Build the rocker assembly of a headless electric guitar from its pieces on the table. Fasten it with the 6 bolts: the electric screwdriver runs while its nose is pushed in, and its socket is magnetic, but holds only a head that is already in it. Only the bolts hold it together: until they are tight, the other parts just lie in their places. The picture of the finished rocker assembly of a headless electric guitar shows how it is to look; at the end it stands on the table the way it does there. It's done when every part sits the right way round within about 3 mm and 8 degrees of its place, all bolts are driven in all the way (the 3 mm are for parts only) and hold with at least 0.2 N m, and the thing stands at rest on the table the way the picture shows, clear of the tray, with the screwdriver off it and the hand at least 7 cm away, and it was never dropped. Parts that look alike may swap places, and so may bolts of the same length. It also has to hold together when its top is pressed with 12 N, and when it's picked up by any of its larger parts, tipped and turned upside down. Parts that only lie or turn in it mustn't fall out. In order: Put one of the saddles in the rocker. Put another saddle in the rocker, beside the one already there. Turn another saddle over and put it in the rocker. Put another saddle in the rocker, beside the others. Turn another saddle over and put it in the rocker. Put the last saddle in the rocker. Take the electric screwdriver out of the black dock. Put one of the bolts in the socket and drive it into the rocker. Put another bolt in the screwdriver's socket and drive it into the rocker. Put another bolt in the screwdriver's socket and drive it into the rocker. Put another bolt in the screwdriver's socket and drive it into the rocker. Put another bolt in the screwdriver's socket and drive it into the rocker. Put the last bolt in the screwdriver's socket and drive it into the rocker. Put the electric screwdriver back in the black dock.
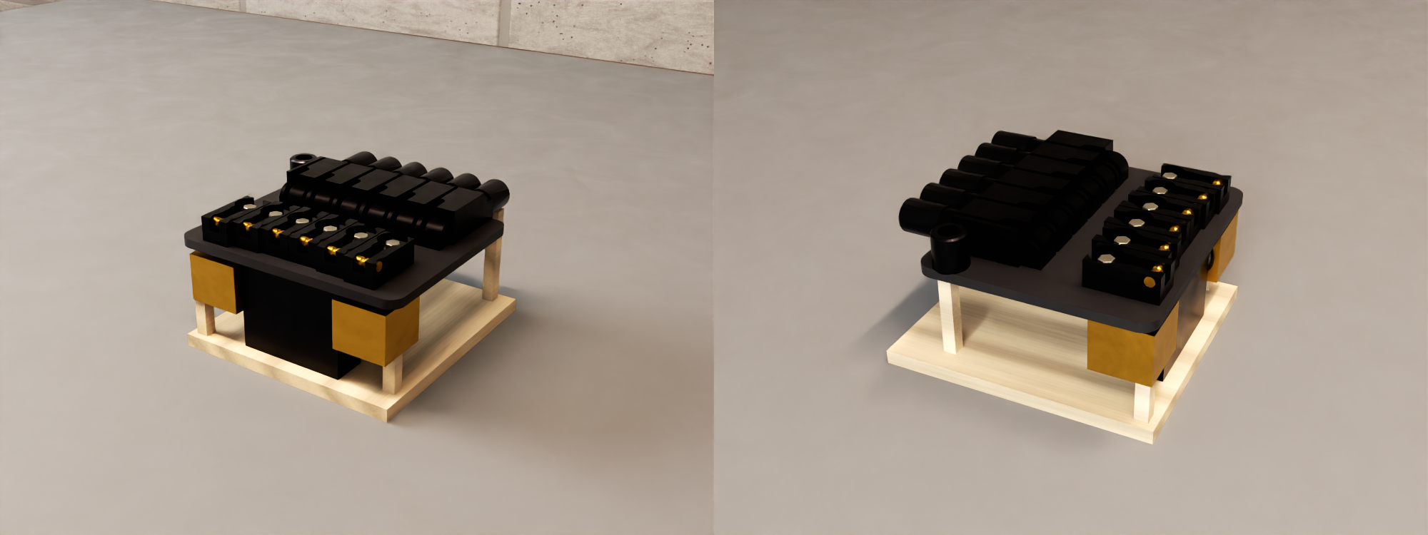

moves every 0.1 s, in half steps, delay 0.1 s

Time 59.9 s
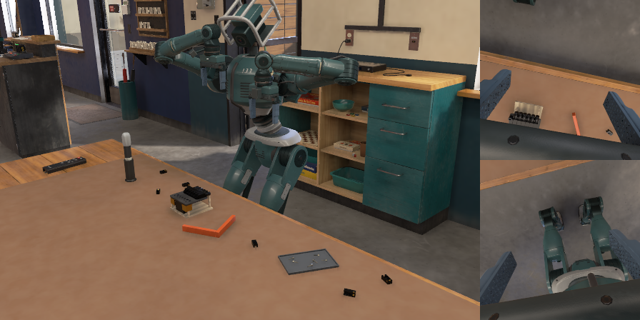C519 R471590732499600500435500576110e416558778 L520610675499600500564500423110e594568676

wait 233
R500498500 L500498500
R500490500 L500490500
R500478500e500476500 L500478500e500478500
R500464500e499460498 L500464500e502462499
R500450500e497446500 L500450500e500448497
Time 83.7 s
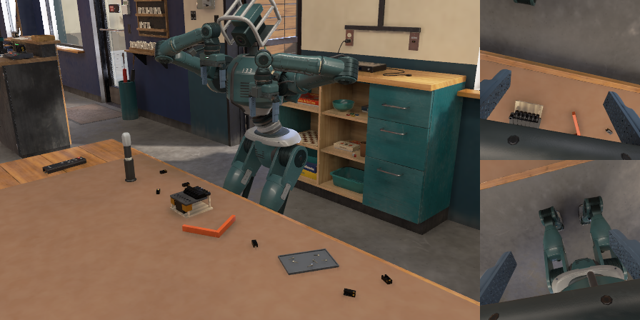C519 R471588732499600500435499576110e417556778 L520608675499600500564500423110e594566676

R500442500e499442498 L500442500e500442497
R500436500e499434498 L500436500e500436497
R500436500e496432498 L500436500e500432497
R500438500e493434495 L500438500e502434496
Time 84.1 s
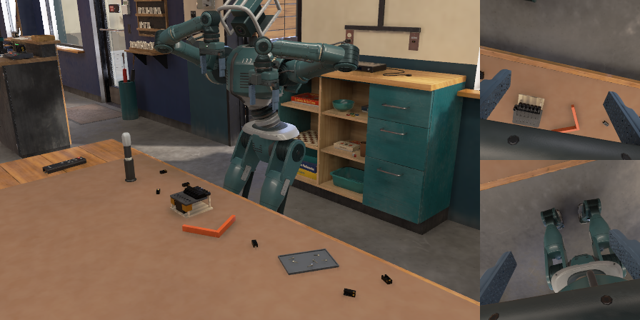C519 R471575732499600500435500576110e417544779 L520596675499600499564500423110e594554677

R500444500e492438494 L500444500e503440492
R500454500e489446491 L500454500e502448490
R500466500e489458491 L500466500e504460489
R500482500e489474491 L500482500e504476489
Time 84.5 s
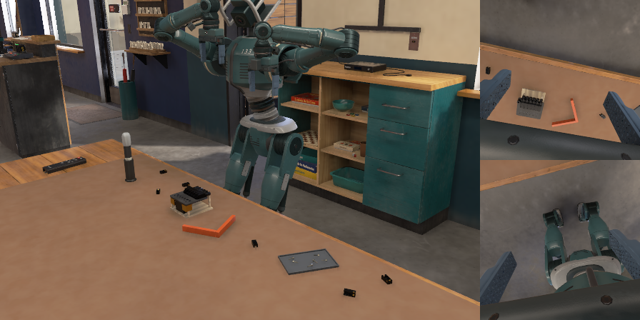C519 R471563732499600500435499576110e418532779 L520584675499600499564500423110e594542677

R500494500
hold
hold
hold
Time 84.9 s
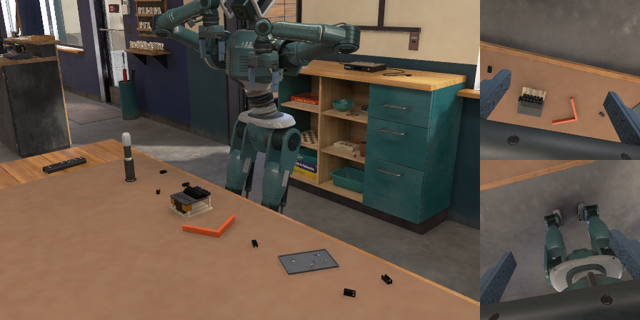C519 R471561732499600500435499576110e417529778 L520582675499600500564500423110e594540676

hold
hold
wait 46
R503500500
R508502501500502494500
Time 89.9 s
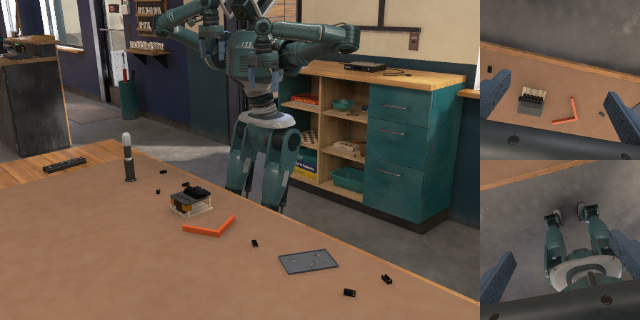C519 R471561732499600500435500576110e417529778 L520582675499600500564500423110e594539676

R515502503501506489500
R521502503501510483500e492502507
R530502504503512479500
R538502507503516473500e492504509
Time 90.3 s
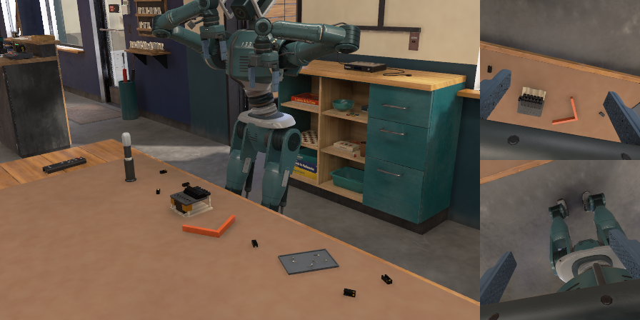C519 R475561733508600500439505579110e416530779 L520582675499600500564500423110e594539676

R546498508507518468500e489506512
R552492508508522461500e488506513
R559486507512528455500e486510512
R562478507516532452500e486512515
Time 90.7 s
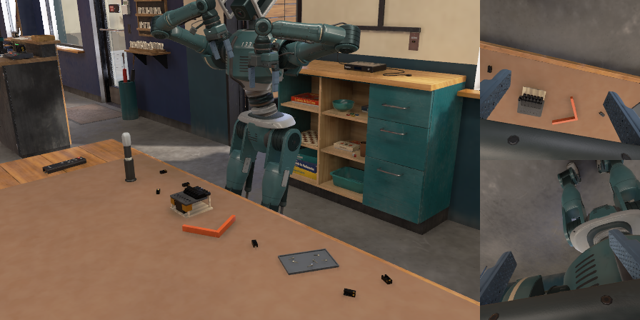C519 R485561734533594502454514588110e414531781 L520582675499600500564500423110e594539676

R563466506519536449500e485512516
R564454503527540445500e483514517
R560444499533542440500e483514517
R553434491537546436500
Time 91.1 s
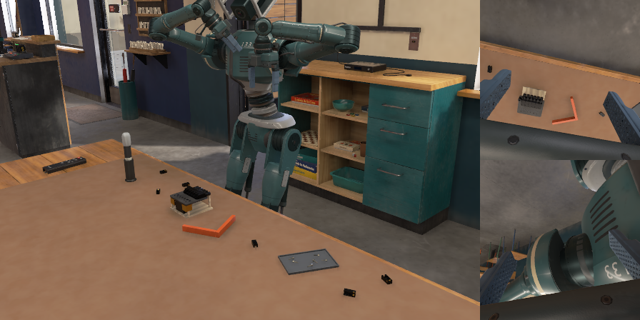C519 R499553736566575503485510598110e411533784 L520582675499600500564500423110e594539676

R544422483543550434500e480518523
R530412474552550431500e481516524
R513408463559550428500e481516524
R494408450565552425500
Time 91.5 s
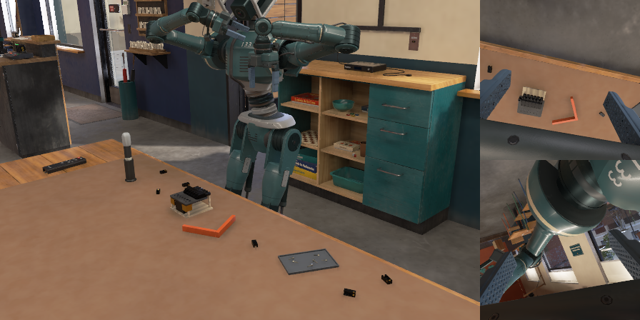C519 R507536731593535492518474595110e407537788 L520582675499600500564500423110e594539676

R472412437569552424500e481522527
R450424427574550420500
R426440418578550419500
R407462414581550416500
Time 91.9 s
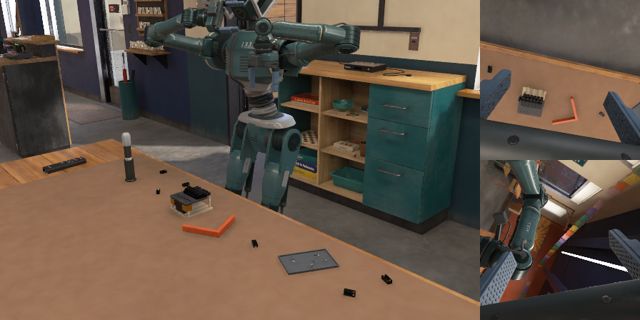C519 R500518717592493462517420558110e403541794 L520582675499600500564500423110e594540676

R391488414583550415500
R378516418584550414500
R369546425583550412500
R367574438581550414500e488524529
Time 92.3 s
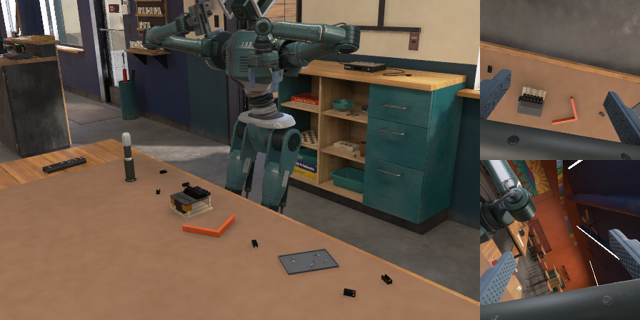C519 R477517700561479423470405502110e400545801 L520582675499600500564500423110e594539676

R370598457580550415500
R377620480578552419500
R388634502576554423500e492514531
R400646525575554427500
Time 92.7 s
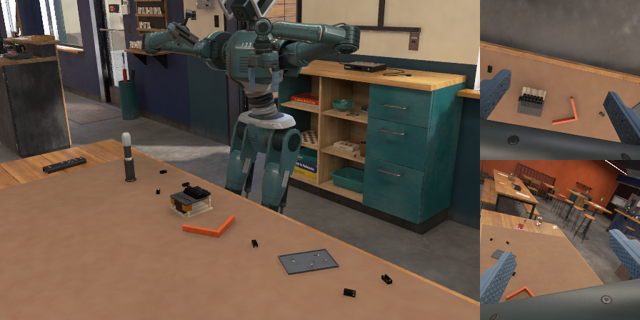C519 R449539692521506402417449478110e398550807 L520582675499600500564500423110e594540676

R416646546571554433500
R432646565570554440500
R448638580568554447500
R461628595567552452500
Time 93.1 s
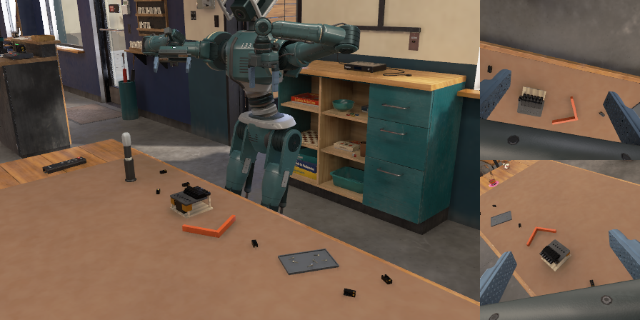C519 R432570703498551414400501503110e396554814 L520582675499600500564500423110e594540676

R473612603562548459500
R484596607561544466500
R492580607557542471500
R497566603553538478500e497510515
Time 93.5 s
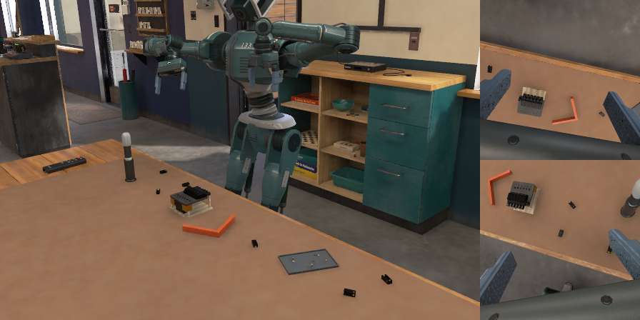C519 R427593725493585448411519542110e396556819 L520582675499600500564500423110e594540676

R500552598547532483500
R504540590542528485500
R506530580538524489500
R505520567533520492500e501508507
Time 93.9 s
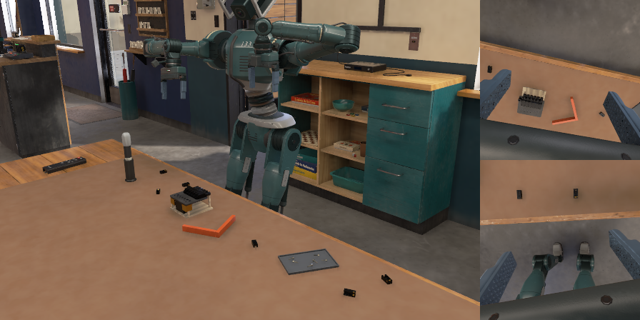C519 R427604745497598480427512567110e395557823 L520582675499600500564500423110e594539676

R505512554527514495500
R503508543520510496500
R501502528513508497500
R500504516507504499500
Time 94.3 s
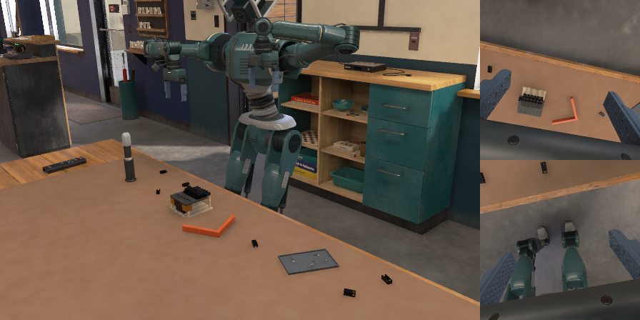C519 R428606757499600497434501575110e396558825 L520582675499600500564500423110e594540677

R501502504503502500500
hold
R500500500
hold
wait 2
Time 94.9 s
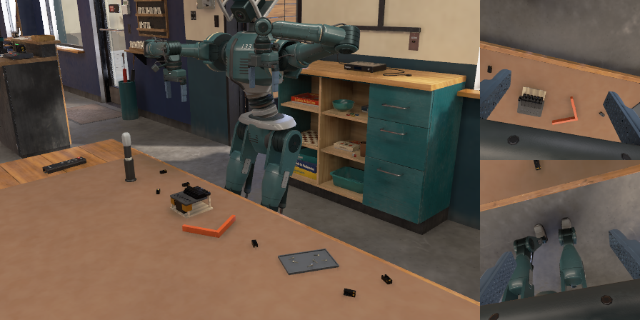C519 R428607758499600500435500576110e396558825 L520582675499600500564500423110e594540677

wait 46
L497500503501498502500
L492500509505496506500
L485502516510492512500e506508500
L476502521516488515500
L468498528520484520500e505508503
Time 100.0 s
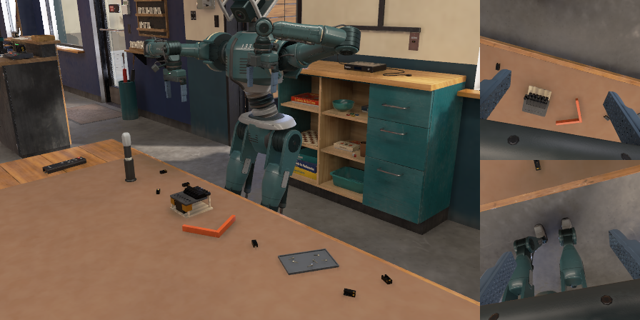C519 R428607758499600500435500576110e396558825 L518582677493600505567508426110e594541677

L461496534525480523500e507512502
L455488539531476526500e508516503
L447480546536470530500e508520501
L440470547543466531500e508522501
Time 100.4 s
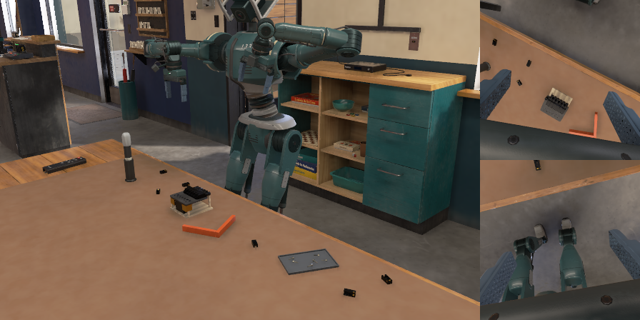C519 R428607758500600500435500576110e396558825 L509580685474594521574534442110e596543677

L434456546552464532500e507522499
L433444545560462533500e506528498
L431428539567458532500e506530498
L431414531574456531500
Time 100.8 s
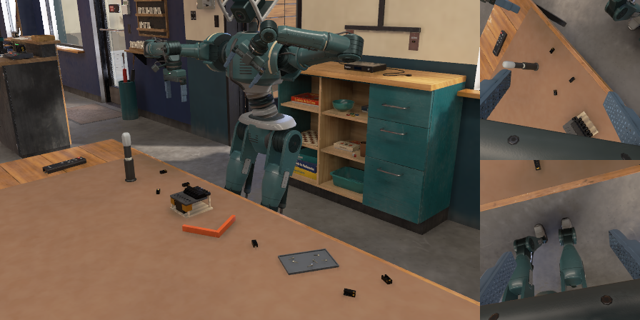C519 R428607758499600500435500576110e396558825 L495570694446572543573566483110e597547677

L432402519583456529500
L436392503590456525500
L443388483599456520500
L449386465607460516500e495526491
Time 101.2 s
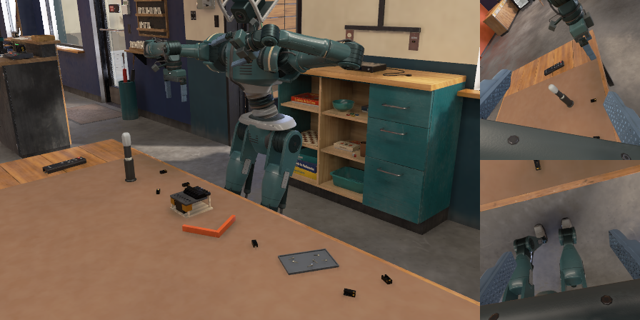C519 R428607758499600500435500576110e396558825 L482548697420528553555568549110e597554676

L456394446612462514500
L460408426617466510500
L464426410622470506500e481530482
L466452400626474502500e479524481
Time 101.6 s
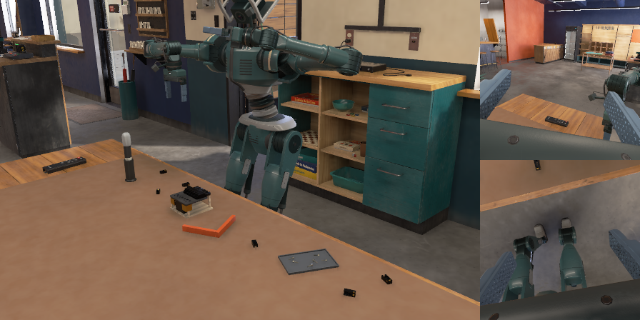C519 R428607758499600500435500576110e396559825 L473527683407484533532507594110e596559674

L466480397625476498500
L466510400625476495500
L466536405624478490500e470510481
Re502504499 L468568417623478483500e470502481
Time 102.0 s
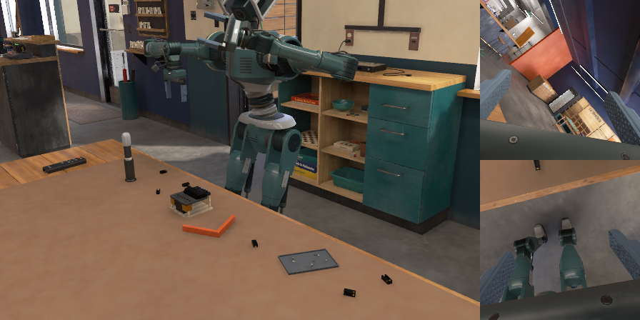C519 R428607758499600500435500576110e396558825 L466526662404473494516427566110e591563670

L472590434619476482500e470498481
L479606455612476477500e470496481
L485616471607474474500e469492482
L492622478607468471500e462488480
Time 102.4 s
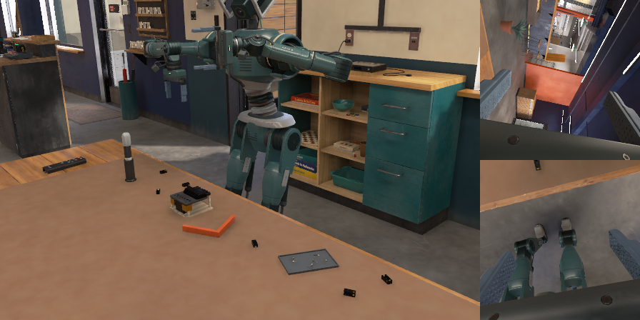C519 R428607758499600500435500576110e395558825 L461546649406506467497401489110e585563667

Re502502499 L497620484607462468500e453480477
L502612493603456466500e448472479
Re502506499 L512598505592452463500e447466482
L526584517582452461500e451460487
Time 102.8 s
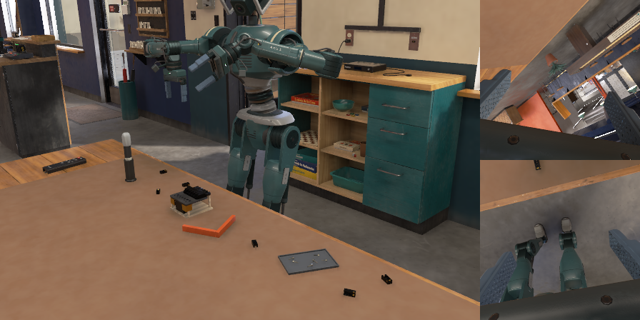C519 R428607758499600500435500576110e395557825 L461570647423554465492439421110e576560662

Re500506500 L537568521571450460500e455460491
L540548521562448459500e455456497
Re499506498 L540526518552448460500e456458501
L538506517542450463500e460454508
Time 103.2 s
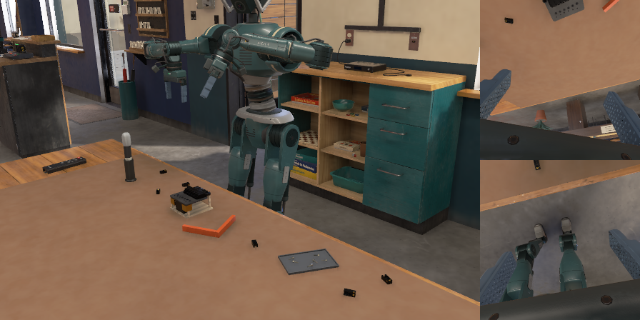C519 R428607758499600500435500576110e396559825 L468583652455587479515484402110e566551659

Re500494500 L538498517534452466500e465456512
L536490517529456469500e471458512
L532484515523460472500
L529482512517466477500e480466507
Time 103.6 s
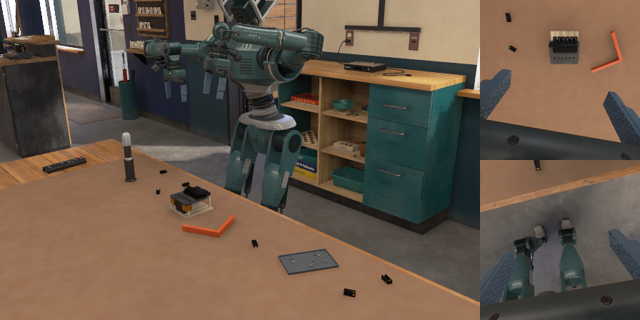C519 R428607758499600499435500576110e396559825 L476582656483598492546500411110e559542661

L525486510513474481500
L519486510510480484500e488478508
L512490508508486488500
L507492505505490493500
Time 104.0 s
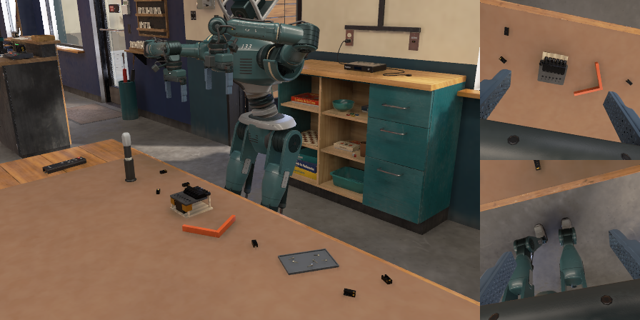C519 R428607758499600500435500576110e396559825 L481579659497600499562501421110e556536662

L504498502
hold
hold
hold
hold
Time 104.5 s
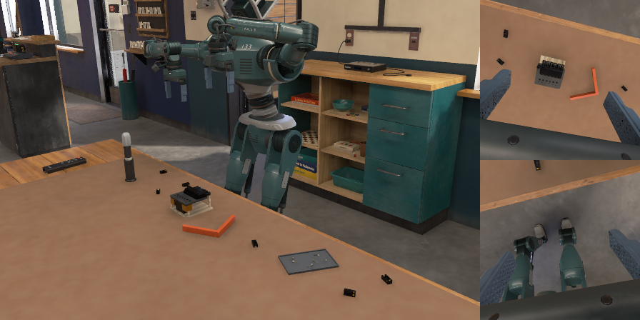C519 R428607758499600500435500576110e396559825 L481578659499600500564500423110e555536662

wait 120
B501502500
B502504500
B504508500
B506512500
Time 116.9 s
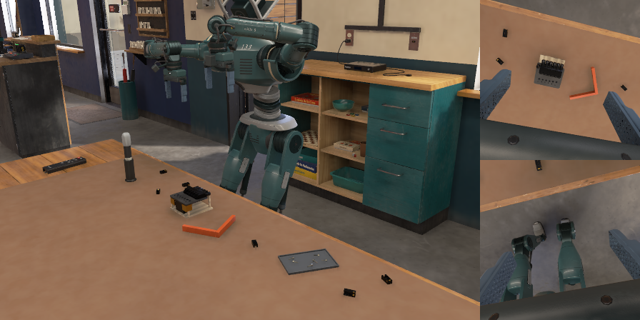C519 R429607757499600499435500576110e396559824 L482578658499600500564500423110e555536662

B509515499
B511518499
B512521499
B513525499
